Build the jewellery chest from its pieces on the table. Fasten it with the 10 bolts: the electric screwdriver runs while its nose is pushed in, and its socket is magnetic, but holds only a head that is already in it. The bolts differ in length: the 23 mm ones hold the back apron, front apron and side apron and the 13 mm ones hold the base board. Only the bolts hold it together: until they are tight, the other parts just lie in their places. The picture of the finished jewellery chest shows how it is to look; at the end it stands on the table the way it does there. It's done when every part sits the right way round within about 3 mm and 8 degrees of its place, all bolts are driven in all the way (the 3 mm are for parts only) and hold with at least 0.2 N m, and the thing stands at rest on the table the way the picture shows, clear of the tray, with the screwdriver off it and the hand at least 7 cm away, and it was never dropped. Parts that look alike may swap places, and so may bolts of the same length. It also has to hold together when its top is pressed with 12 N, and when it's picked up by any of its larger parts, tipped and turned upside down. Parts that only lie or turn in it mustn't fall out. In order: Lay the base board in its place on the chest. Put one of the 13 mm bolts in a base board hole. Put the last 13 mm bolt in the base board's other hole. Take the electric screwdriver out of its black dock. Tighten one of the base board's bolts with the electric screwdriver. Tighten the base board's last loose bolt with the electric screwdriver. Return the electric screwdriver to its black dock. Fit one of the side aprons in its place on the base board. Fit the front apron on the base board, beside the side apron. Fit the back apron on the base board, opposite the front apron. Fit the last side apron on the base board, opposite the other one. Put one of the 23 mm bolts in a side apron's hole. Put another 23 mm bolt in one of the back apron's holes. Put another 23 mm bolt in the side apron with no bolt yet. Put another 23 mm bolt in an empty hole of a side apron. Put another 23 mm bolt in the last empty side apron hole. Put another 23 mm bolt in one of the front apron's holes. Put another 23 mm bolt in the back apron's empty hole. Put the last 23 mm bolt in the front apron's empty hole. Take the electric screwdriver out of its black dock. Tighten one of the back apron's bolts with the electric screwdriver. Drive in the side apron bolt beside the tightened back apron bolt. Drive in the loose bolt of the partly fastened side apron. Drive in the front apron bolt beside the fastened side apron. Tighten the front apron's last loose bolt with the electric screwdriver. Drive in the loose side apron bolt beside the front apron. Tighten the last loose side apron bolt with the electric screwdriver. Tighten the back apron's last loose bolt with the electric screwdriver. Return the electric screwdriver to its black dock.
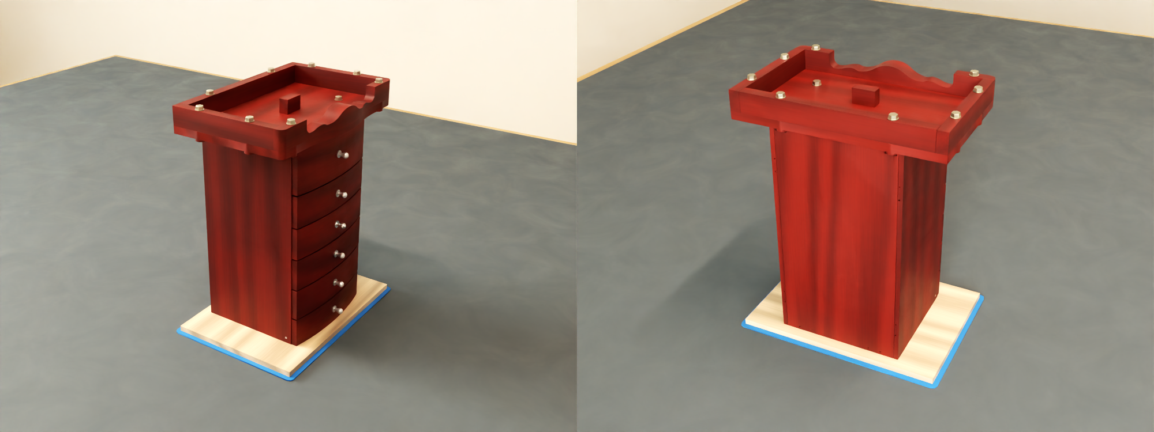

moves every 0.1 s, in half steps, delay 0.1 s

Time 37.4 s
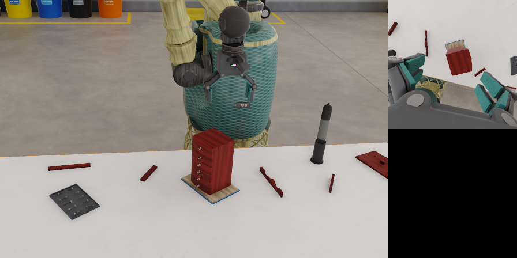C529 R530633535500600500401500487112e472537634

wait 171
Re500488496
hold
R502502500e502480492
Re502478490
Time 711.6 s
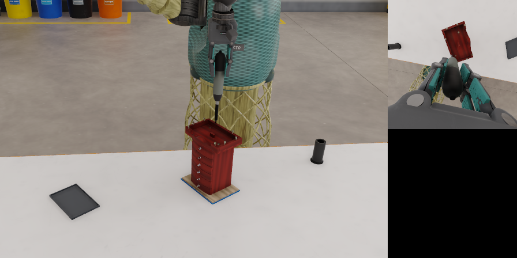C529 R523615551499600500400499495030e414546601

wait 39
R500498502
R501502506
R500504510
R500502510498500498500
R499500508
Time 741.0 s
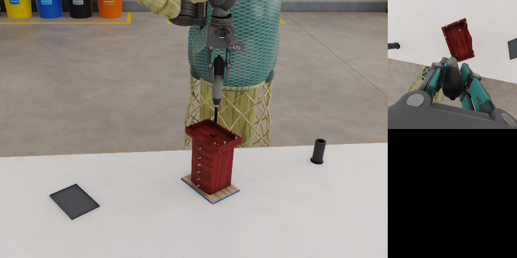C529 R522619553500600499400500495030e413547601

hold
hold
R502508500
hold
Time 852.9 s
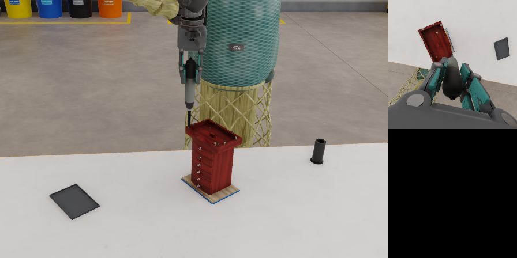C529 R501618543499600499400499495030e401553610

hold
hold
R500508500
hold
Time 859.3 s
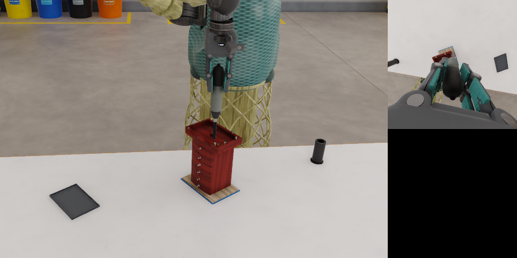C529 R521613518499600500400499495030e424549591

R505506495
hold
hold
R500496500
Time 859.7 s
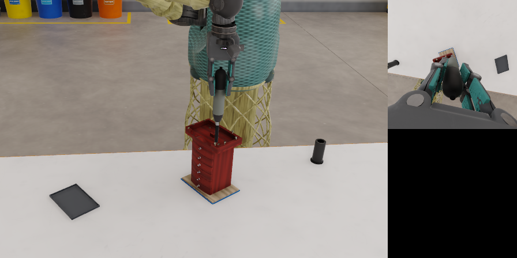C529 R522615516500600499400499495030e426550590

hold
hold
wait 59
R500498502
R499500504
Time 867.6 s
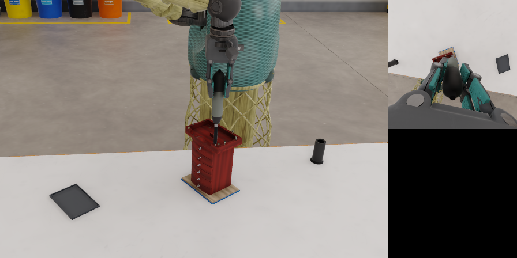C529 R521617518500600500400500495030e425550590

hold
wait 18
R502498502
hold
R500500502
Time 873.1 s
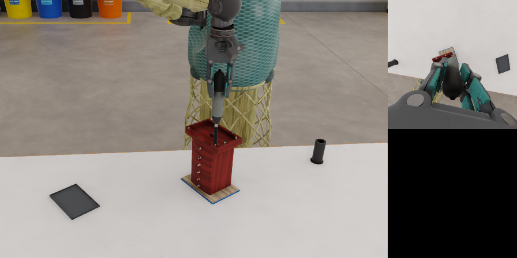C529 R521617518500600500400500495030e425550590

R500498500
hold
hold
hold
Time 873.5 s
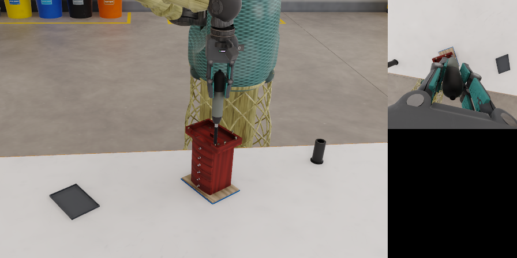C529 R521617518500600500400500495030e425550590

hold
hold
hold
hold
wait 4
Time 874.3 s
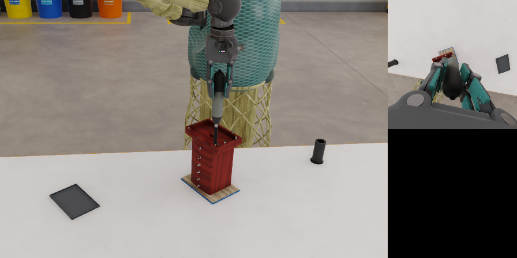C529 R521617518500600500400500495030e425550590

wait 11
R502496500
R502494500
hold
hold
R500498502
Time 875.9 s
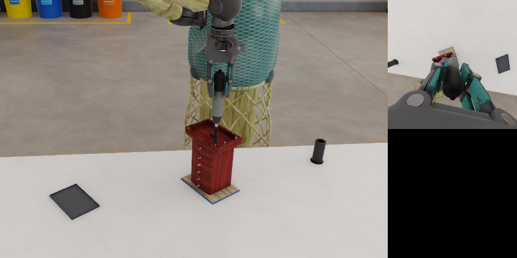C529 R521617518500600500400499495030e425550590

hold
hold
R500500500
hold
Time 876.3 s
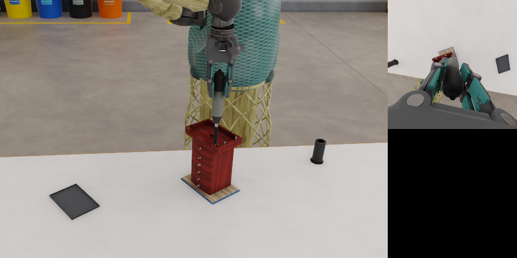C529 R521617518500600500400500495030e425550590

R502500502
R502498502
hold
R500498500
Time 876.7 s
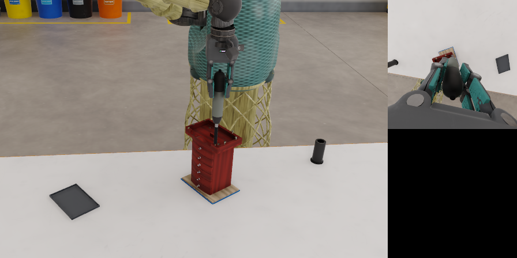C529 R521617518500600500400500495030e425550590

hold
hold
hold
hold
hold
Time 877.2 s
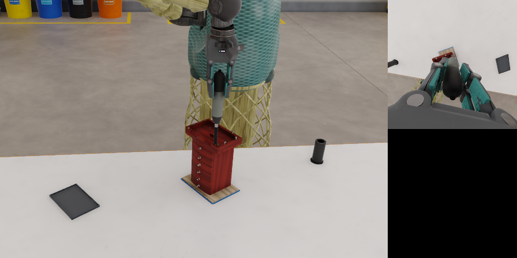C529 R521617518500600500400500495030e425550590

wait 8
R500500500
R500502500
R500506500
R500508500
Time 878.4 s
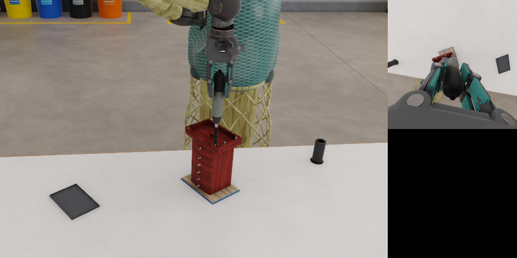C529 R521617518500600500400500495030e425550590

R502510500
R502510500
R500510500
hold
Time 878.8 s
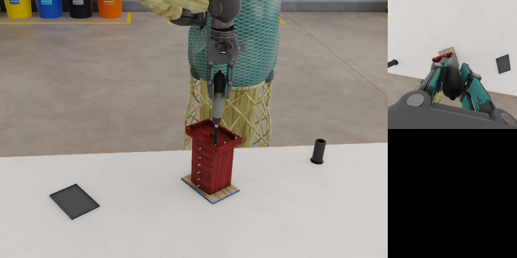C529 R521618518500600500400500495030e425550590

R500508500
hold
hold
hold
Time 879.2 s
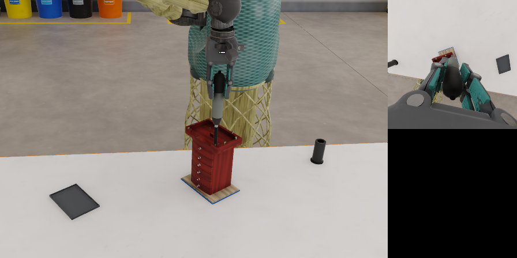C529 R521618518500600499400500495030e425550590

R500508500
hold
hold
R502508500
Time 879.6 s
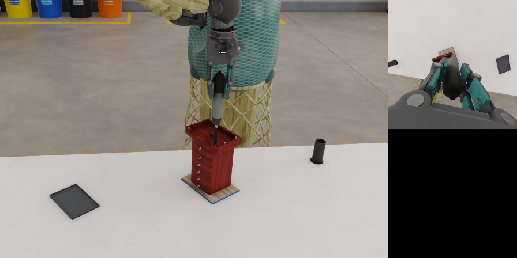C529 R521618518500600499400500495030e425550590

hold
R500508498
R500508498
hold
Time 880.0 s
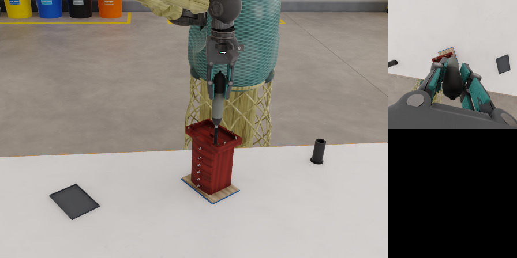C529 R521618518499600499400499495030e425550590

R500508500
hold
R500508500
hold
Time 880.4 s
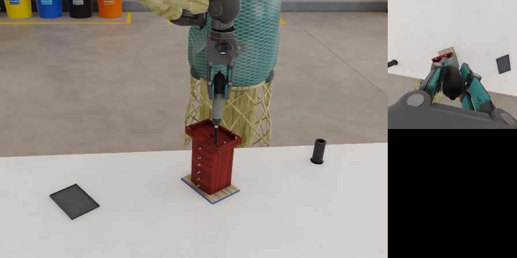C529 R521618518500600499400500495030e425550590

hold
R502508500
hold
R500508500
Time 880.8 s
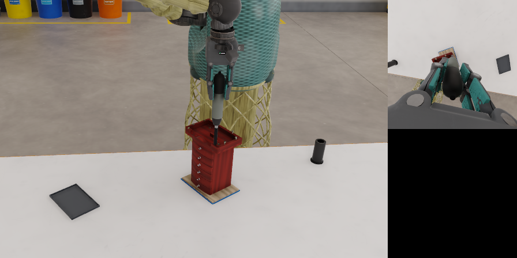C529 R521618518500600499400500495030e425550590

hold
R500508500
hold
hold
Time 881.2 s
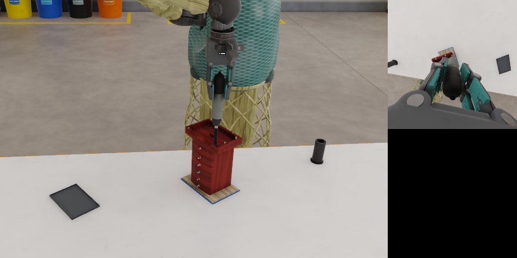C529 R521619518500600499400500495030e425550590

R502508498
hold
R500508500
hold
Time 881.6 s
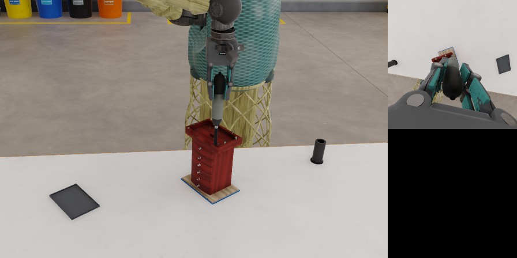C529 R521619518499600500400499495030e426550590

R500508500
hold
hold
R500508500
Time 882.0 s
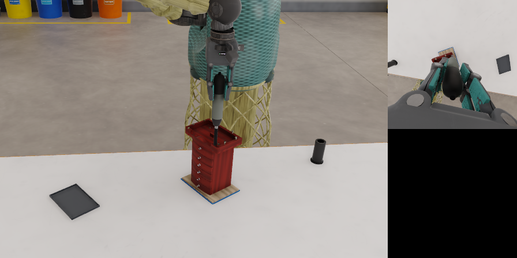C529 R521619518500600499400500495030e425550590

hold
R500508500
R500508498500500500500
hold
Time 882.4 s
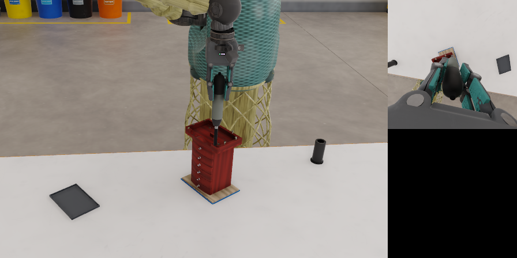C529 R521619518500600499400500495030e425550590

hold
R500508500
hold
hold
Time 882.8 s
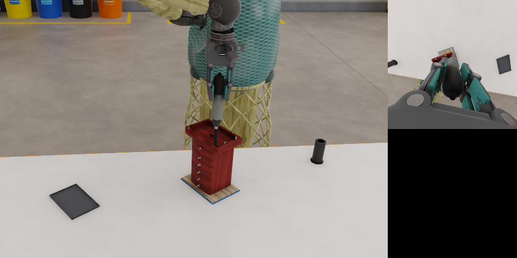C529 R521619518500600499400500495030e425550590

hold
hold
hold
hold
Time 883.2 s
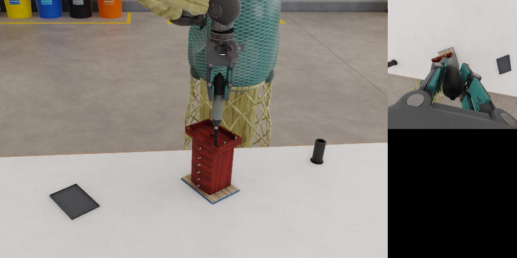C529 R521619518500600499400500494030e425550590

hold
hold
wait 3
R502504498
R502500498
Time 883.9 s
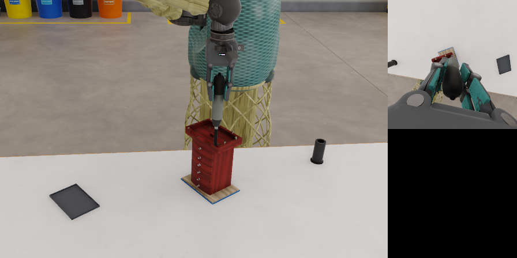C529 R521619518500600499400500495030e425550590

R500496500
R500494500
R500492500
R502484500
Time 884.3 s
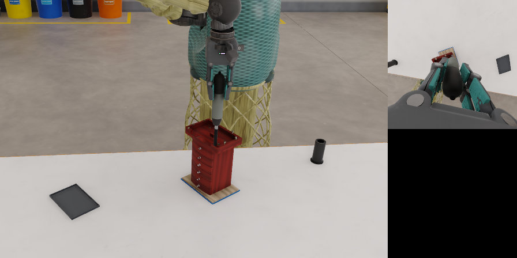C529 R521619518500600500400500495030e425550590

R513472502e506494499
R523466502
R531478503
R535490502
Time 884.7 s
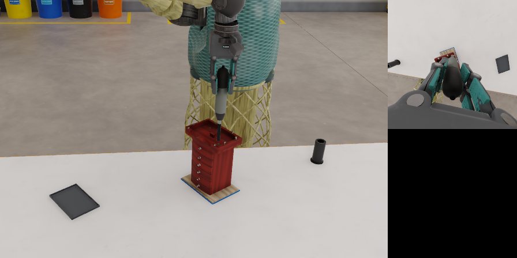C529 R524613518500600499400500495030e427548590

R527500502
R514506502
R504506501
hold
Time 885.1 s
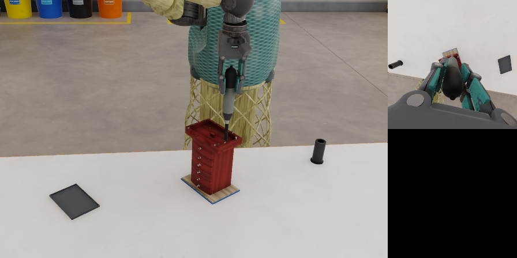C529 R529614518499600499400499495030e431547588

hold
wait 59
R502498502
R501500506
R499502508
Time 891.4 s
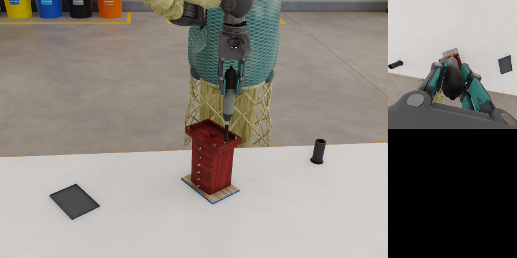C529 R529615518500600499400500495030e431547588

R497502509
R499502508
R501502506
hold
